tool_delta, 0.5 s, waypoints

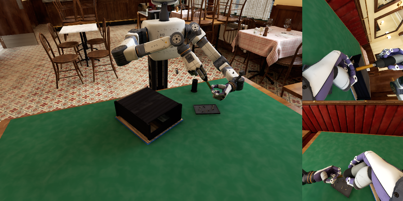R 257 409 862, 54 81 22, 15 16 -98, 26, tips 14 22 124, 24 62 126, 6 64 126, -10 43 56, -22 42 51. L 321 528 891, -99 -16 6, 10 -28 96, 0, tips 18 -39 106, 20 -52 108, 7 -44 65, -10 -42 57, -21 -41 52. Base. Camera 1441, -2 55 83, 100 4 0

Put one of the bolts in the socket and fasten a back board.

R501500499500500500485t502525493i499488496m499488495r500500500l500500500 L500501501499491500500t500497499i500504497m500500500r500500500l500501500
